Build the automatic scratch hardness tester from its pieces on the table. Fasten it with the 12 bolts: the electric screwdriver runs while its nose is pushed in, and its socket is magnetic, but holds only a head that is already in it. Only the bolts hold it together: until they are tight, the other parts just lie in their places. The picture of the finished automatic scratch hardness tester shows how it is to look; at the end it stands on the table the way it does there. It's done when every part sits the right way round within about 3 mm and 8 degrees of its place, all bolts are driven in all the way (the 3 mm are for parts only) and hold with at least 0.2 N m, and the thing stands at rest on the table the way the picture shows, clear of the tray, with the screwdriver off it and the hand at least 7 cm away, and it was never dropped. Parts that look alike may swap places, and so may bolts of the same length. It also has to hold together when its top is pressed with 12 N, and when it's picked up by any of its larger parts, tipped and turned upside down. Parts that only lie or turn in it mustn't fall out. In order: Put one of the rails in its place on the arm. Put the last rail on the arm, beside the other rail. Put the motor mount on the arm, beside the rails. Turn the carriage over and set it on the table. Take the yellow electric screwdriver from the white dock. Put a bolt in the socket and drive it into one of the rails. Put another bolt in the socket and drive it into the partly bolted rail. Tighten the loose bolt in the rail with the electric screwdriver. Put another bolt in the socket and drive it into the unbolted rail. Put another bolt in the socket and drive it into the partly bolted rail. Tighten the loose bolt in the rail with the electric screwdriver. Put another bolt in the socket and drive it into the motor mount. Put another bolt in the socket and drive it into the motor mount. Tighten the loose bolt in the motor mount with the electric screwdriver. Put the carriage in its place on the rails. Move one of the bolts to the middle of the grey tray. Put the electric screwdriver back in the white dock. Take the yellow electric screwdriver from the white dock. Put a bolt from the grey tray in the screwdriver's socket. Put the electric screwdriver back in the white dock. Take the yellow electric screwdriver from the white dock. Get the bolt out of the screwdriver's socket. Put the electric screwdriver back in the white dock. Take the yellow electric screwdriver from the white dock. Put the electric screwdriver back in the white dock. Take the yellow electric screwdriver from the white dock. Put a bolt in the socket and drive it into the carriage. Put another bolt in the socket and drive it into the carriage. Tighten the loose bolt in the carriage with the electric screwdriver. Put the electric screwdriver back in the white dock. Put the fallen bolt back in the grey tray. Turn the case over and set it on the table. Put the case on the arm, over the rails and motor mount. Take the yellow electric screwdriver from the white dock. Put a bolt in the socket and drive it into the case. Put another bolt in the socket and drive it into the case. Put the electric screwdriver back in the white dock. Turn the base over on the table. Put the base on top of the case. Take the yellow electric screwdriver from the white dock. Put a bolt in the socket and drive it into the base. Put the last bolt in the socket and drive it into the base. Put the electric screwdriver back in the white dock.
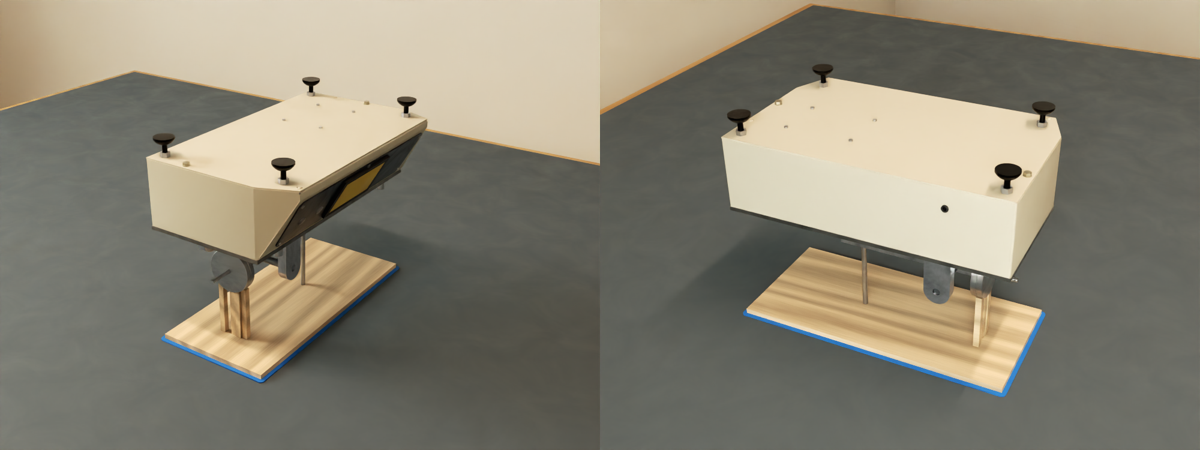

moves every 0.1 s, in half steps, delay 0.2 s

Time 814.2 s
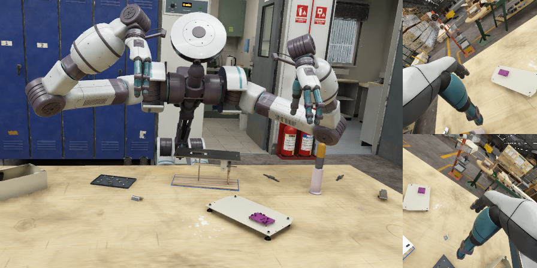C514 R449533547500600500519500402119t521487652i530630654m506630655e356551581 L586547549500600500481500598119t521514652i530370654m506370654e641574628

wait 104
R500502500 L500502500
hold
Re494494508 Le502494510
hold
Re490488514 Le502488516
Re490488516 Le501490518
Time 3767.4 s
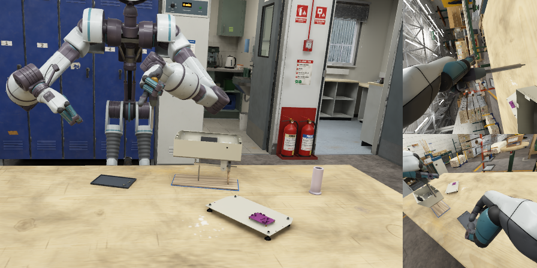C514 R382573590554576536547508412000t524546633i527570635m509555593e285567686 L471542577572542445556512582000t585382598i531458586m507454575e519562704

R416458552466478543500 L592492543502472500500
R420460553464480540500 L586498540502474498500
R430466549467482535500 L575506538502478498500
R449476538477488526500 L552512528500484500500
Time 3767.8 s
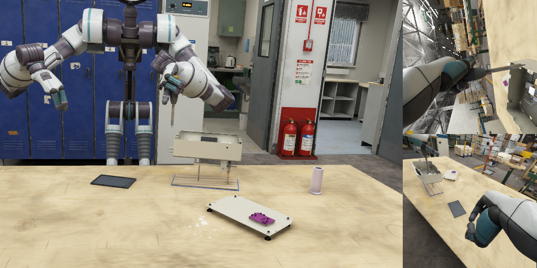C514 R363565600522596519557503418000t524546633i527570635m509555593e267554691 L491540587581542460539512591000t585382598i531458586m507454575e526561711

R466484522485492518500 L530510513500490500500
R484494509 L513508504
hold
L498500500500498502500
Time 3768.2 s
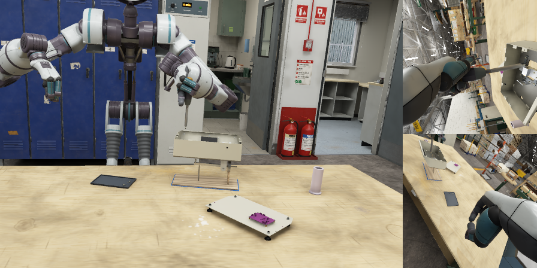C514 R350559607501600501564500423000t524546633i527570635m509555593e254544699 L503541594586541469529512595000t585382598i531458586m507454575e530561717

hold
hold
L500498500
hold
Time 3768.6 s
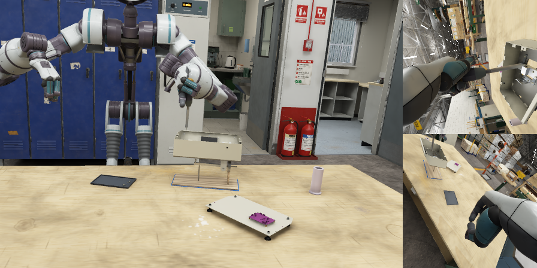C514 R350559607500600501564500424000t524546633i527570635m509555593e254543699 L503542594586541470527512596000t585382598i531458586m507454575e530561717

hold
hold
hold
hold
hold
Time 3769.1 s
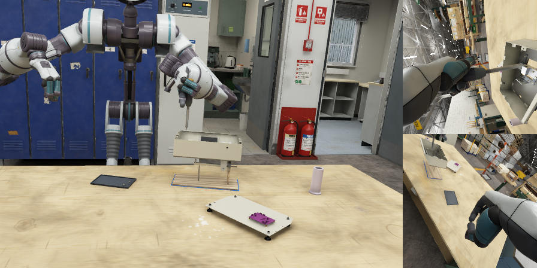C514 R350559607500600501564500424000t524546633i527570635m509555593e254543699 L504542594586541470527512596000t585382598i531458586m507454575e530561717

hold
hold
hold
hold
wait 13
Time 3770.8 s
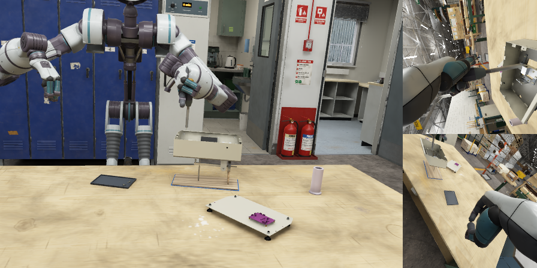C514 R350559607500600501564500424000t524546633i527570635m509555593e254543699 L504542594586541470527512596000t585382598i531458586m507454575e530561717

hold
hold
hold
hold
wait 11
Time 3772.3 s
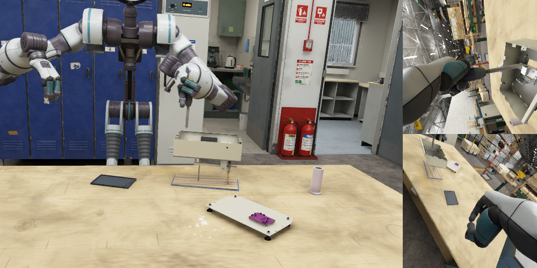C514 R350559607500600501564500424000t524546633i527570635m509555593e254543699 L504542594586541470527512596000t585382598i531458586m507454575e530561717

hold
hold
hold
hold
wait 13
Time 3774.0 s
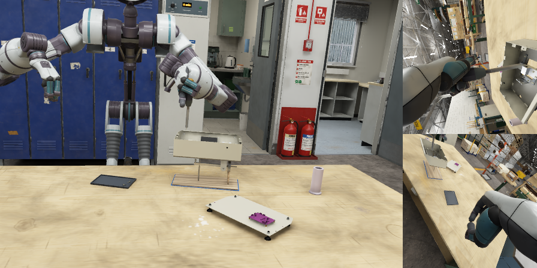C514 R350559607500600501564500424000t524546633i527570635m509555593e254543699 L504542594586541470527512596000t585382598i531458586m507454575e530561717

hold
hold
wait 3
L500502500500500500500
L500508500498500500500e505498507
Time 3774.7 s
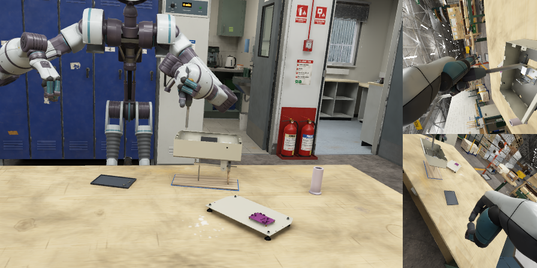C514 R350559607500600501564500424000t524546633i527570635m509555593e254543699 L504542594586541470527512596000t585382598i531458586m507454575e530561717

L500522500496500499500
L500536500496500497500
R500500500 L498550500
L498552500498500500500
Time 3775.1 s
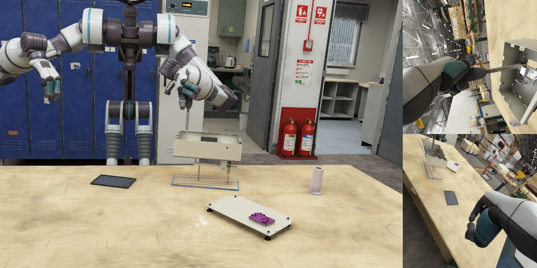C514 R350559607500600501564500424000t524546633i527570635m509555593e254543699 L504545593587540470527513595000t585382598i531458586m507454575e530561718

L500542500
L500530502
L500514502
hold
